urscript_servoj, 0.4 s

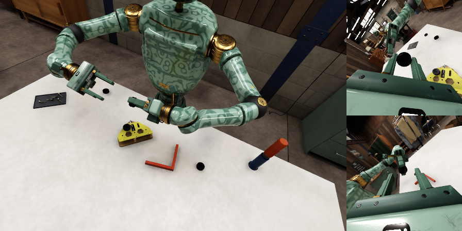R joints 81 45 -73 92 -36 54 -67, 541 -53 304, 0 100 -6, 88 -3 -48, 56. L joints 80 48 -73 100 -46 51 -143, 516 55 281, 0 -98 -18, -55 15 -82, 37. Torso joints 262. Base. Camera 852 313 711, -63 -19 -75, -44 89 14
servoj([1.4169, 0.7871, -1.2722, 1.6140, -0.6327, 0.9369, -1.1758]) # right
rq_move(125) # right
servoj([1.3977, 0.8459, -1.2691, 1.7397, -0.7992, 0.8824, -2.5040]) # left
rq_move(169) # left
set_torso([0.262])
set_base([0.000, 0.000, 0.0000])

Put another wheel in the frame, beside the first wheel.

servoj([1.3821, 0.7634, -1.2363, 1.6060, -0.5881, 0.9178, -1.1838]) # right
servoj([1.3165, 0.6754, -1.1488, 1.6172, -0.7196, 0.8596, -2.6336]) # left
rq_move(197) # left
